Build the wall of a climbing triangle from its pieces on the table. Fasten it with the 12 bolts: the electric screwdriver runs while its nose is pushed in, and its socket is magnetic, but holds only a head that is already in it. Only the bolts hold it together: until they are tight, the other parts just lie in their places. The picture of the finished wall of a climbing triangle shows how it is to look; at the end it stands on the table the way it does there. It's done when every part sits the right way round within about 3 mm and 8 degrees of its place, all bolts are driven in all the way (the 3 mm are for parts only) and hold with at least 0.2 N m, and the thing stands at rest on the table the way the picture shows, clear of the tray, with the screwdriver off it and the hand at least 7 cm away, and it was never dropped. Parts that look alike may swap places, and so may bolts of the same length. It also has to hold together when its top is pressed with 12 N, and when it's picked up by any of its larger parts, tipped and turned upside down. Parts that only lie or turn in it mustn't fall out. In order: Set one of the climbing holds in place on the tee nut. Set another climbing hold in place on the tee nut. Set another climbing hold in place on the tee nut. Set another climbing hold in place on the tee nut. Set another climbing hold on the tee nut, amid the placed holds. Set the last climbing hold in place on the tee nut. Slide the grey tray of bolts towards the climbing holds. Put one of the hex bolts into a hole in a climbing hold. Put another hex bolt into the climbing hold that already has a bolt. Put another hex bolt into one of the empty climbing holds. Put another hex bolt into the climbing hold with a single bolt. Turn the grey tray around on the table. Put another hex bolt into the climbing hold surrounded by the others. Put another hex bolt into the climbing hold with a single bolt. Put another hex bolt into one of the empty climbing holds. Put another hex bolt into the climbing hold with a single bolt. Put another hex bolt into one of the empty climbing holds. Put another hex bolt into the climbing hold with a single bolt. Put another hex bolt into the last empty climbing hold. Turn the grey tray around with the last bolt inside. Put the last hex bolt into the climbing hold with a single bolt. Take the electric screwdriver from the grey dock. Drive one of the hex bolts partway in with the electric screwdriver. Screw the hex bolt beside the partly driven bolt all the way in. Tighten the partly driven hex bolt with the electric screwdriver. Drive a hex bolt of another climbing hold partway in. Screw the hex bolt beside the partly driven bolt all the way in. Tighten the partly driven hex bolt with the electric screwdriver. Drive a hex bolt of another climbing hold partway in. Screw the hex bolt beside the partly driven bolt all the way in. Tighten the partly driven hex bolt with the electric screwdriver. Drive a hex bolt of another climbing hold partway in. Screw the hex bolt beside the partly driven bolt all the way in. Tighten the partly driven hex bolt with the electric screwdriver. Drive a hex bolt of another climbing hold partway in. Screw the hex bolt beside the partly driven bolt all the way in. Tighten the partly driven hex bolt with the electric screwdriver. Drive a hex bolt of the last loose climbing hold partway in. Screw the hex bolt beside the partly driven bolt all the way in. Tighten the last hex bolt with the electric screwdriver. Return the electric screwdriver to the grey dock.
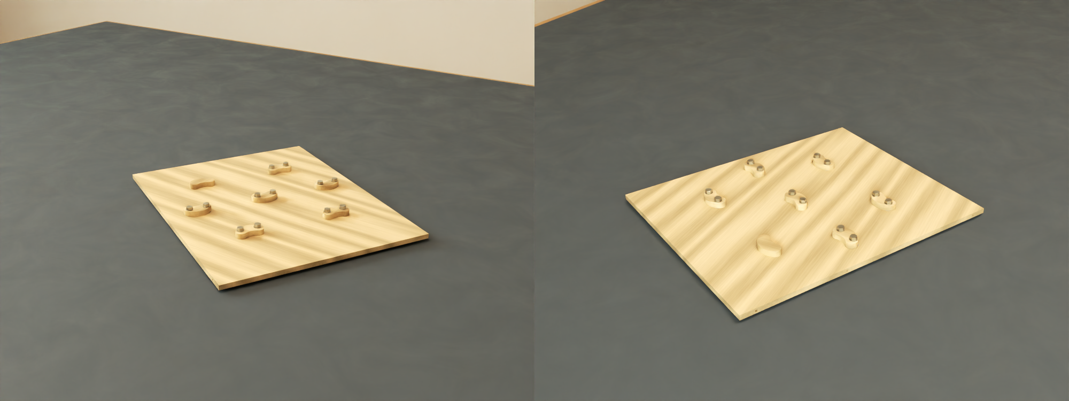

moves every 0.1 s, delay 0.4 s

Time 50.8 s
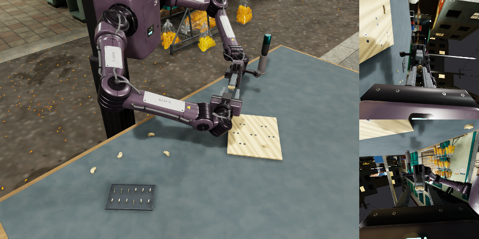C540 R549657483531500595405501531044e448622427 L549656486469500405501400500014e544619616

R500498504
hold
hold
R499499501500500500497
hold
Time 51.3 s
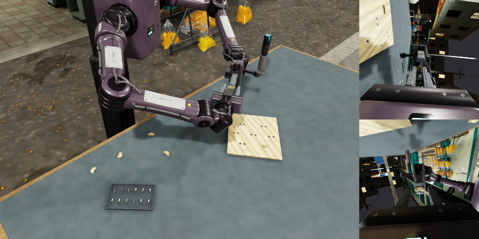C540 R550656486532500595405499532044e448622428 L549656486469500405501400500014e544619616

hold
R499499501499500500497
hold
R499499502500500500497
hold
R500499501500500500497
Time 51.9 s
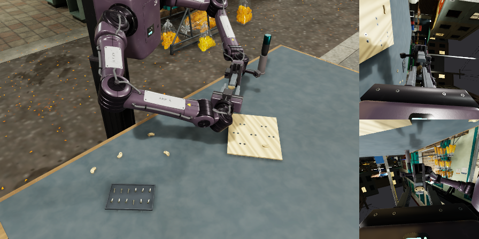C540 R550656486532500595405499532039e448622428 L549657486469500405501400500014e544619616

hold
R499499501500500500497
hold
R499499502500500500497
hold
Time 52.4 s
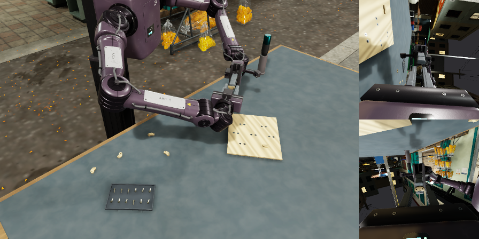C540 R550656486532500595405499532033e448622428 L549656486469500405501400500014e544619616

R500499501500500499497
hold
R500500501500500500497
hold
R499499501
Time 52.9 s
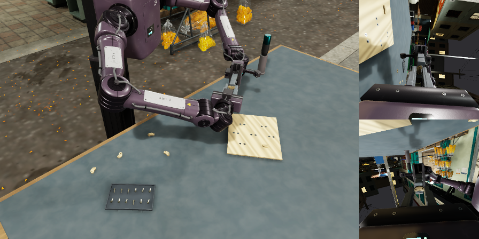C540 R550656487532500595405499532026e448622428 L550656486469500405501400500014e544619616

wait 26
L499499502500500500513
hold
hold
hold
L499499501
hold
R499499500 L500499502
